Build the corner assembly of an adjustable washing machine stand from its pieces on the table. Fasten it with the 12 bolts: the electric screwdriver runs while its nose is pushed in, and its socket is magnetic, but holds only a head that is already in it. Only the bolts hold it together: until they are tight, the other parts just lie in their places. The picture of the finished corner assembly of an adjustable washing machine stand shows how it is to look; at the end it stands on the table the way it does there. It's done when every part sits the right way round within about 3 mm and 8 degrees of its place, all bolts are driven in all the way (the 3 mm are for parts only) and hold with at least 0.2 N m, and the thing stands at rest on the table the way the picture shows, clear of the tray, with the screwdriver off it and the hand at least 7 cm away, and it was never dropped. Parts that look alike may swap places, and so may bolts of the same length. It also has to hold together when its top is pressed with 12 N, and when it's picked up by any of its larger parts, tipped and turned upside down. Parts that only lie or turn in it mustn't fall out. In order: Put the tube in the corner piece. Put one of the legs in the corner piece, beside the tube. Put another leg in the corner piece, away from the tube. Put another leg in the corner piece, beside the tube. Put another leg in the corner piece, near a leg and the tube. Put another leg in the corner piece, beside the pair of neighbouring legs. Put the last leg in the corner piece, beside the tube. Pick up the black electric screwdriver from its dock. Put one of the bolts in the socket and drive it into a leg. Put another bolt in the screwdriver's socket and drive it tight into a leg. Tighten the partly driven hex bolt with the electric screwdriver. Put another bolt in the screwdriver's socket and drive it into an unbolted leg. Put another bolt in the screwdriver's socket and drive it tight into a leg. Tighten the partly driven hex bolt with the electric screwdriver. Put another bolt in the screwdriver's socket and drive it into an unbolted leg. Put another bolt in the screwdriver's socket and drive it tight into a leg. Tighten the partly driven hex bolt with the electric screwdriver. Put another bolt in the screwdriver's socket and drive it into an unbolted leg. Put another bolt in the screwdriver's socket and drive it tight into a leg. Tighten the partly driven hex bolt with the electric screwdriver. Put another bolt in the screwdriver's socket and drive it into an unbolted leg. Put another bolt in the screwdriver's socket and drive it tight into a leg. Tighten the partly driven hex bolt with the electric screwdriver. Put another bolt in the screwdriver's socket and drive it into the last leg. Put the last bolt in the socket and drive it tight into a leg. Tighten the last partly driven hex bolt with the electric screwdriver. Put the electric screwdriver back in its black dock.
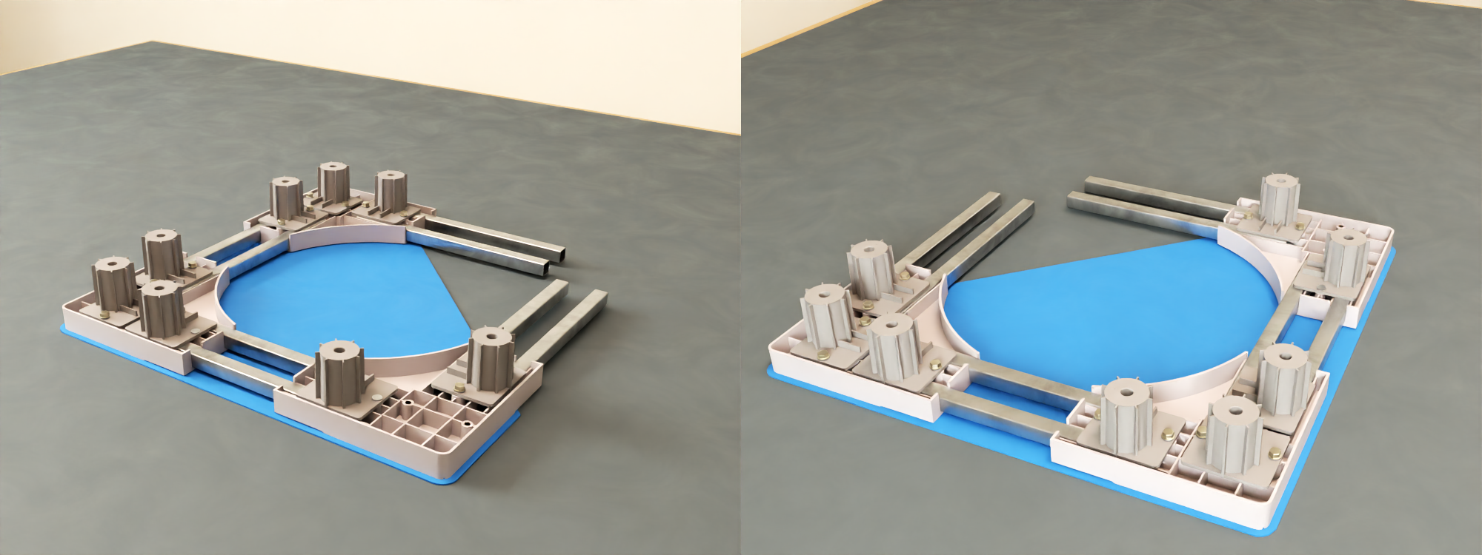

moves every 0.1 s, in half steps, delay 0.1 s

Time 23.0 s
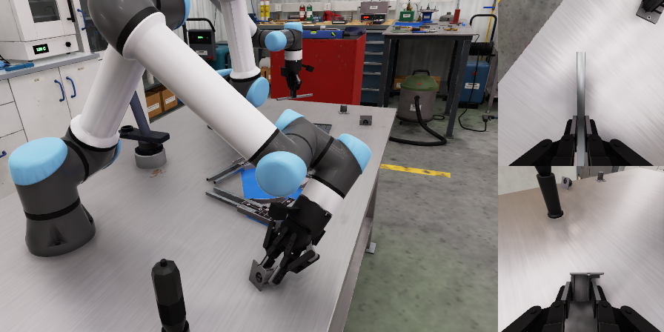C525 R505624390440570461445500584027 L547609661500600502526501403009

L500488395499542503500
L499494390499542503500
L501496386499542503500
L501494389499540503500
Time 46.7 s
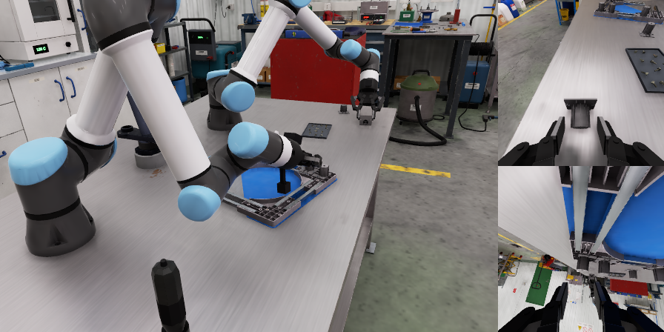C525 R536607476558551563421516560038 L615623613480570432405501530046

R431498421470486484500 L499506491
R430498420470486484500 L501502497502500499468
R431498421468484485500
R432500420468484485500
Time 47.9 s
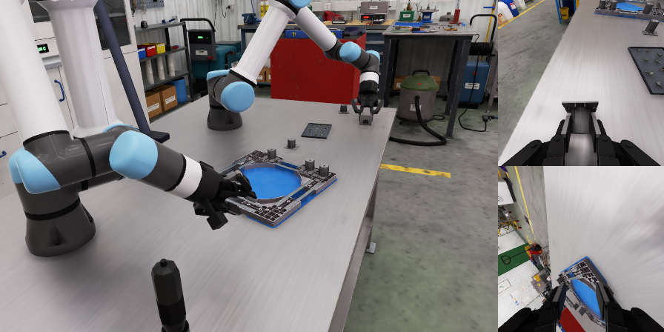C525 R491605423562565545427568503041 L614624612480571432405502530027

R429498415467482491500
R430500417467482491500
R430498417468482492500
R430498417468482492500
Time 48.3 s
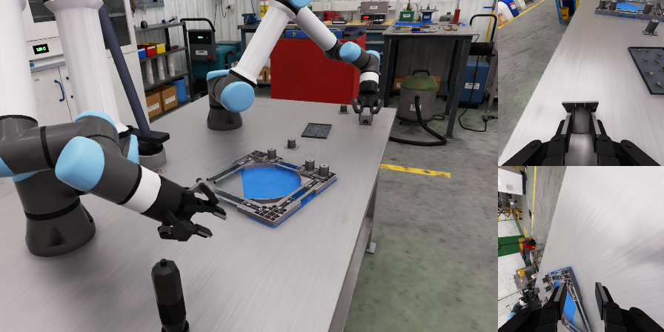C525 R476605404563568537435573477041 L614624612480571432405502530027

R431496418469480494504
R428496418468480495500
R430496417468480495500
R430498417469480494500
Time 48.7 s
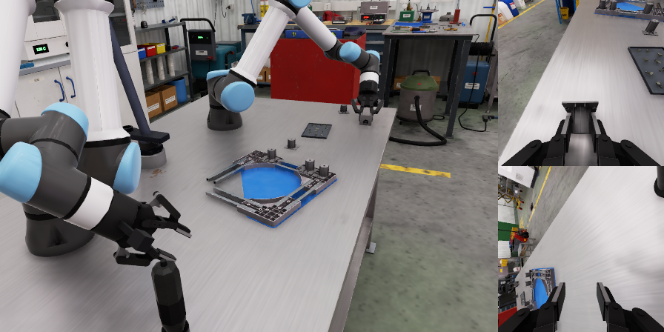C525 R459604384563572529447567449045 L614624612480571432405502530027

R430498417469480494500
R430496417468480495500
R430496417468480495500
R430496417468480495503
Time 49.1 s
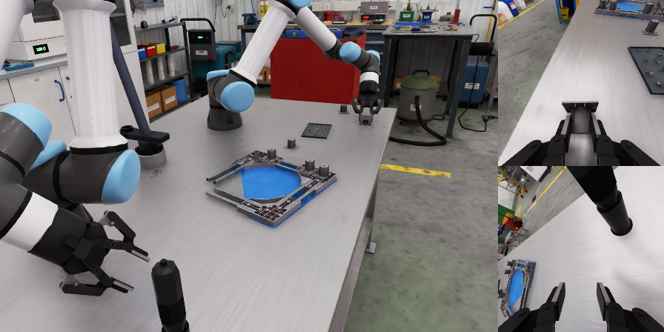C525 R446603369564574522458557430045 L614624612480571432405502530027

R430496420469480497503
R428494421469480497500
R428496418469480497497
R433496417469480497500
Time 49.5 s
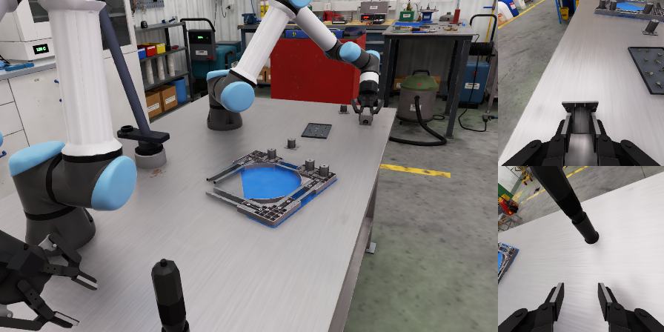C525 R429602349564575514474538411046 L614624612480571432405501530027

R435498416468480499500
R433498417468480499500
R430496417468480499500
R431498421470482498500
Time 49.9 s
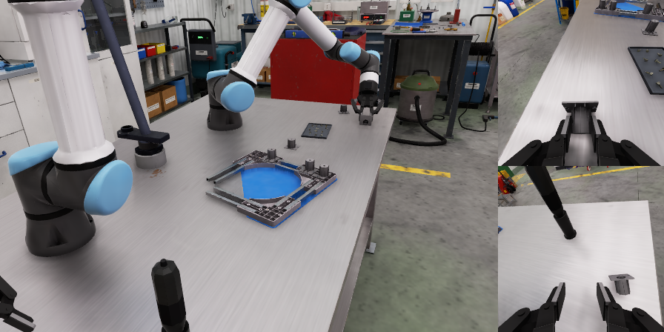C525 R414601331564577506489516402045 L614624612480571432405501530027

R441508433473484499500
R453518447478486500500
R473526467487492502500
R490530485
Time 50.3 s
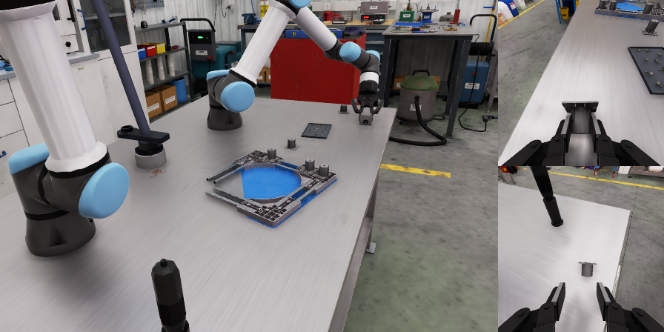C525 R404603320564577501499502400045 L614624612480571432405501530027

R499520496
hold
hold
hold
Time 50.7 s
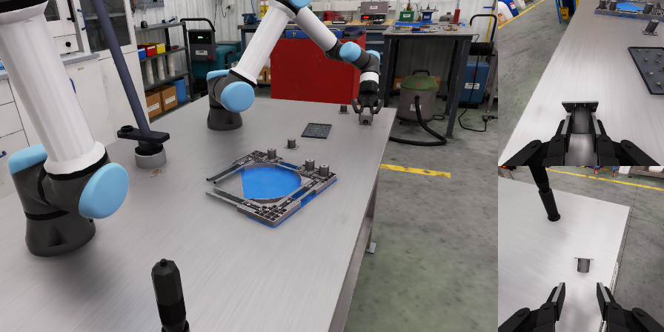C525 R404607318564577500500501400045 L614624612480571433405501530027

hold
R500500500499500498500
hold
hold
hold
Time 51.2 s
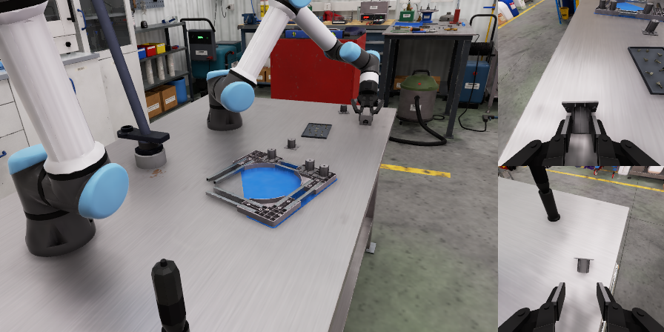C525 R404607319564576500499500400045 L614624612480571432405501530027

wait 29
R503502501500502500500 L499496498
R512514499500506500500 L499476498
R522530500500508500500 L496454498
R531544499500512500500 L487434492505498504500
R536550496500514500500 L474422483511496509500
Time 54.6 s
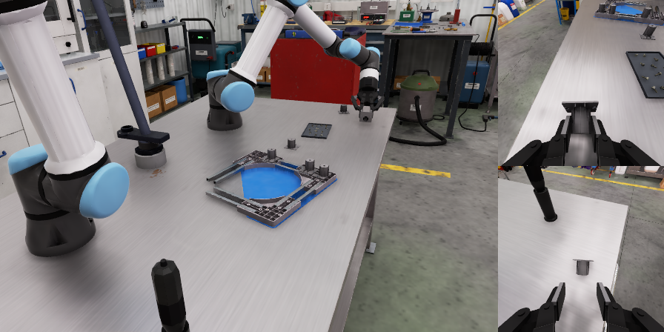C525 R407611318564576497495500400045 L613618611480571433404501529027

R536546496 L460422472519492514500
R532540498499504498500 L445426464527490518500
R523526499 L438440457529490519500
R516520499 L432452452529488519500
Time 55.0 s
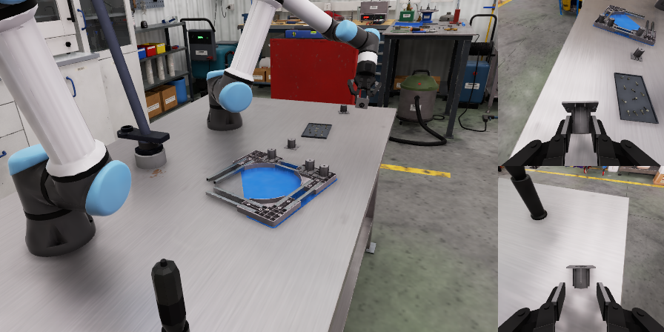C525 R414620318565576494490501401045 L605603606477578441403489523027

R512516499 L424470447529488519500
R512514499 L422482444531488518500
R506508498 L417490440530486516500
R502502499500500500469 L415494437532486515500
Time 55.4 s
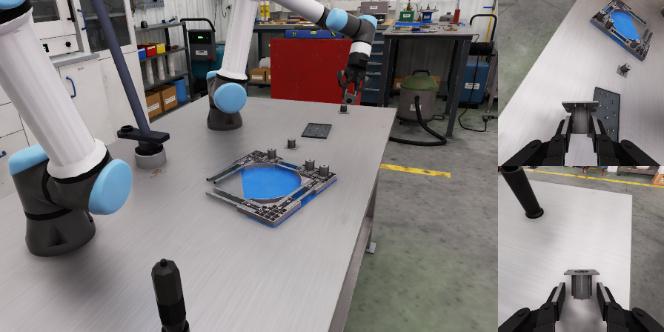C525 R417624317565576493489500401045 L589595594471586457404472509027

L413498438531486513500
R500500500 L411500439531486513500
L410498440531486513500
L410496440532486512500
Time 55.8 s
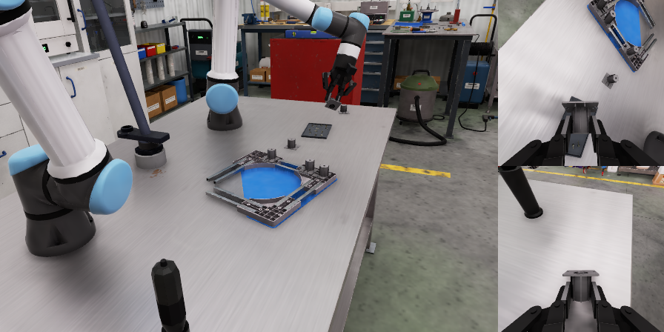C525 R417624317565576493489501401027 L567595578465591476409461488027

L412498441531486511500
L412502441531486511500
L413502442532486508500
L412500441532484508500
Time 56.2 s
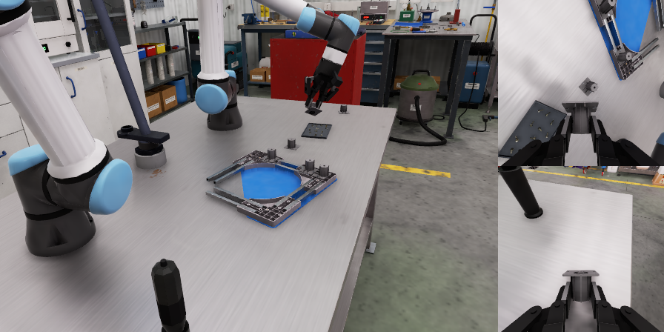C525 R417624317565576493489501401027 L550595567460591492413460470027

L413500438532484508500
L415500437532486508500
L413500438532486505500
L413500438532486505500
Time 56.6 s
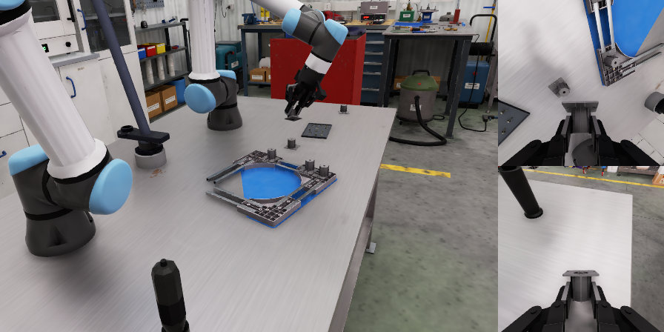C525 R417624317565576493489501401027 L528595551455588512421467449027

L413502438532484505500
L416506438531484503500
L418520439533486502500
L422538441533486502500
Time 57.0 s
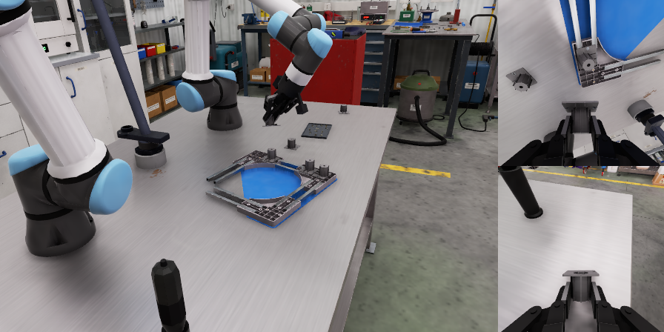C525 R417624317565576493489501401027 L511596539452583527427478435027

L428552447533488502500
L440556456527488501500
L456556467520490501500
L477550479512494499500
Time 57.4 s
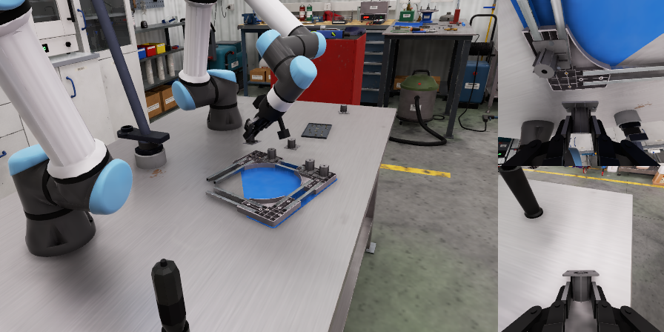C525 R417624317565576493489501401027 L494607527448574543434497425027

L491546489
L497538495500498500500
L499522498
hold
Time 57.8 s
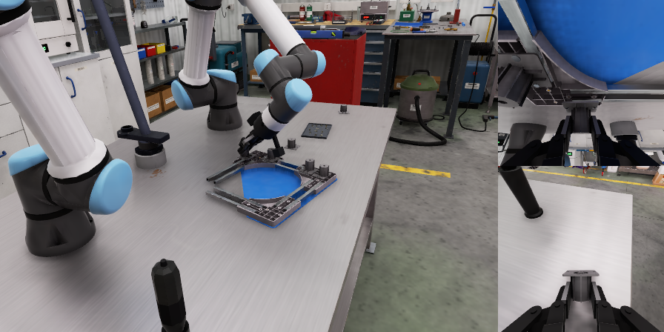C525 R417624317565576493489501401027 L492616525447572545435500424027

hold
L500500500
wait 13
L498504501501504502500
L497510502503506501500
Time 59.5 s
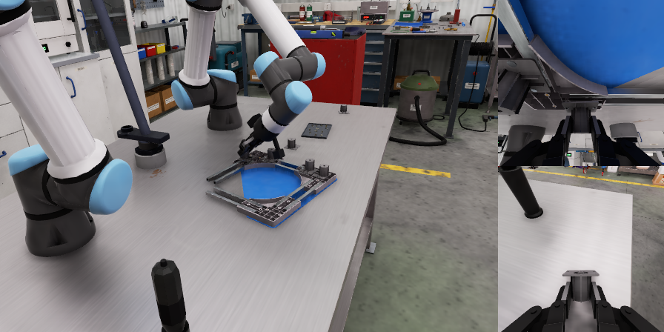C525 R417624317565576493489501401027 L492616525447572545435500424027

L497512502502508499500
L498510501
L500510500
L500508500
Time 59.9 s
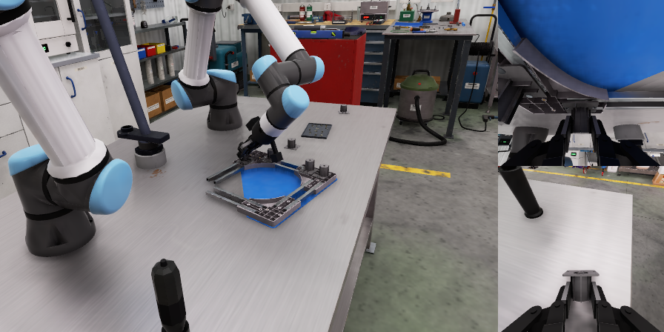C525 R417624317565576493489501401027 L492619525449571548432500427027

R500500500 L500500500
hold
hold
hold
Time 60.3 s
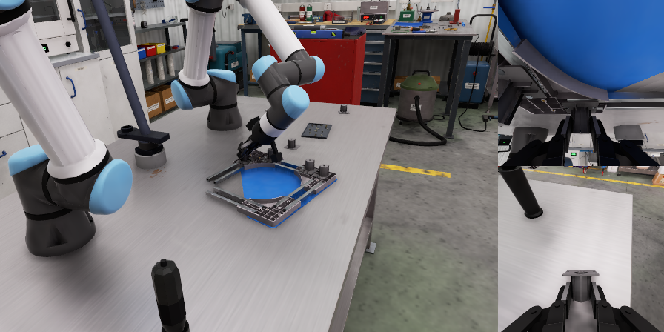C525 R417624317565576493489501401027 L492619525449572548432500427027

hold
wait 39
L500500500500500500515
R500486500 L500500500500500500510
R501468502
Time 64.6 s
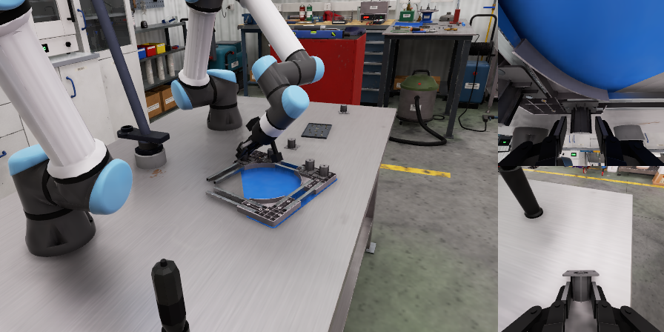C525 R417624317565576494489501401027 L492619525449572548432500427043

R509454513503500505500 L505488497
R520448530508500509500 L509474492
R535454549514502517500 L518458491498502501500
R552472567518504524500 L526450492494504502500
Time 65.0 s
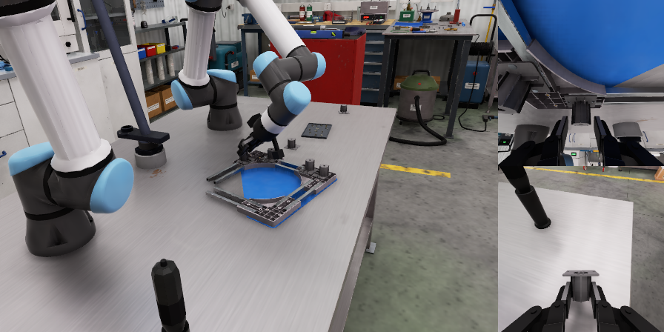C525 R421613324559580497488505401027 L494613524449572548431500427037

R562484579520504530500 L540454502483510499500
R565488584521504532500 L550470517469516501503
R567490585523504531500 L556486530461524499500
R564490585523504531500 L559498538457528497504
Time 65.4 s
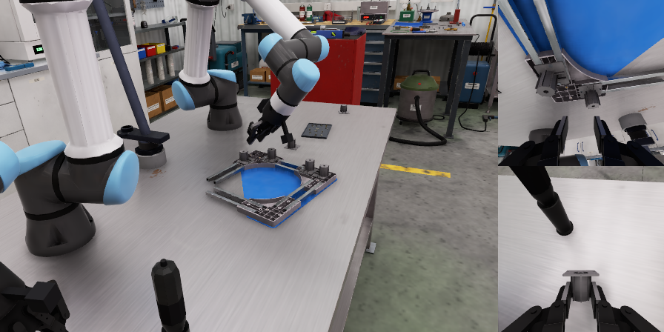C525 R433610339542590506482515403027 L503606526453579539425488435041

R564490585521504532500 L560502544457532493500
R568490587519504533500 L561502548457534490500
R565490584518504531500 L557502549461536485500
R567488583520506530500 L556502552463538481503
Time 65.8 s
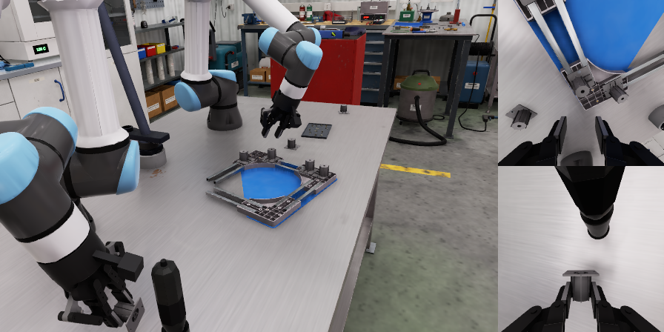C525 R448608358520596519474524406027 L516606536465591521411476461041

R564492582521506532500 L553500554468538478500
R563494583519506533500 L549500556472540476500
R564496582518506531500 L543502553478538474500
R566496581518504531500 L537502552482534473500
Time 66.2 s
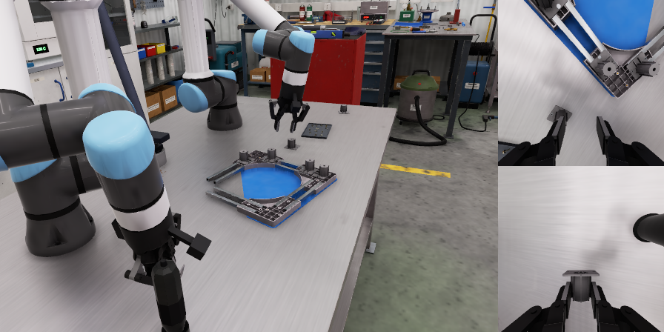C525 R461606376497595531463528411027 L527606548485599506401485494044

R564498582518504534500 L529502543487528477500
R564500582517506532500 L518502531492520484505
R564502585517506532500 L509502518498510489500
R564502585518506534500 L503500505499504496496
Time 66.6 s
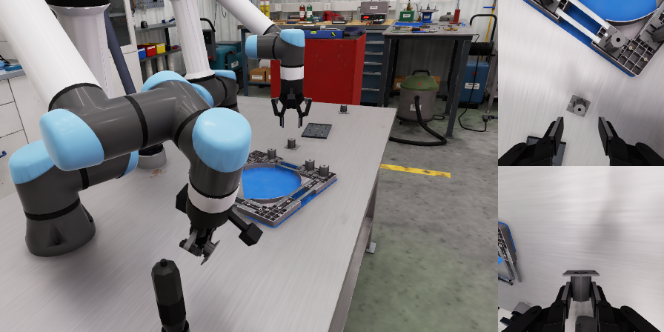C525 R475606395475587541453526416027 L533607556500600499401500513050

R564502585518506534500 L500500500
R567502585518506534500
R567504583516504535500
R567508583516504535500
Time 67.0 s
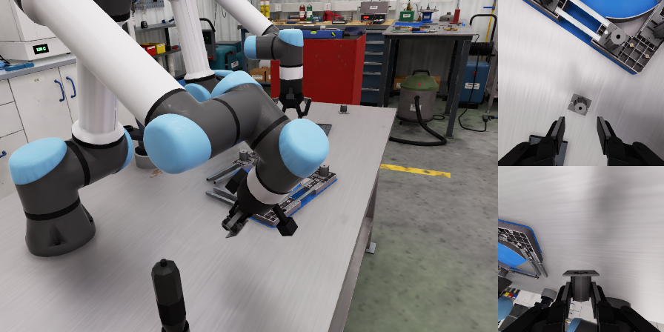C525 R489606413455574551444521420027 L533607556501600499401501514046

R567510583516504535500
R567508583514504536500
R565506584514504536500
R567506585514504536500
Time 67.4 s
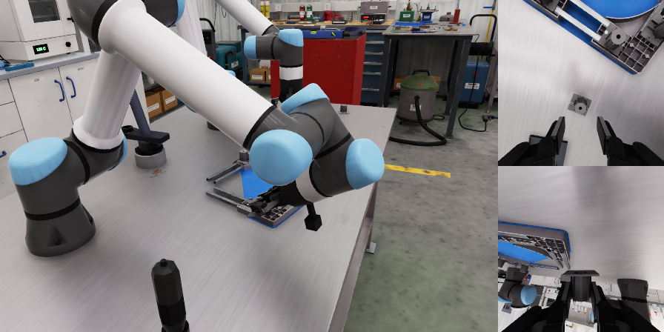C525 R503607432439555557438512422027 L533607556501600499401501514046

R566508581513504534500
R564508578513504534500
R551518562512502528500
R532530537509502518500
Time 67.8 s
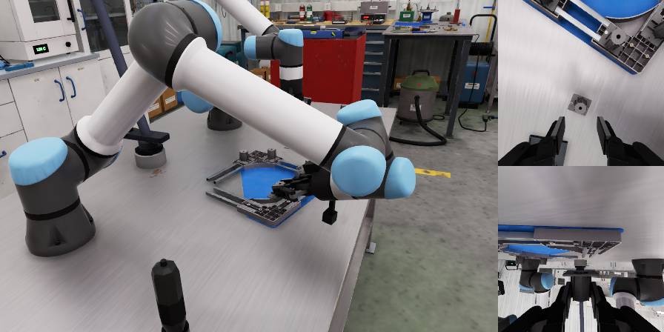C525 R517608449428534561436502423027 L533607556501600499401501514046

R517536518507504510500
R509540506
R503528501
hold
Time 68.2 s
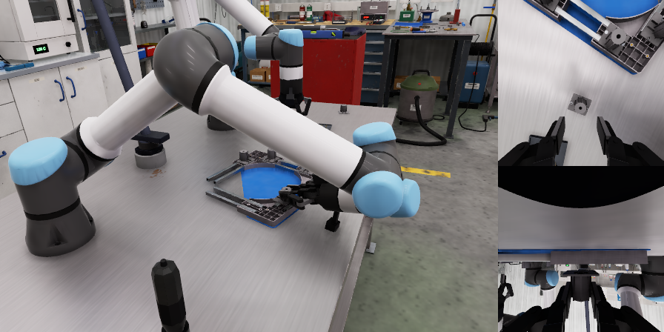C525 R520615453426526562435500424027 L533607556501600499401501514046

R502502499
hold
hold
hold
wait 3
